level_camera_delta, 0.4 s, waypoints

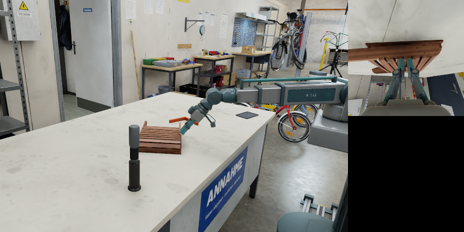R 66 463 1181, -59 80 2, -3 0 -100, 6. Base. Camera 540, 1 31 95, 100 -4 0

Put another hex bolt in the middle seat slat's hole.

R499502499504501499497
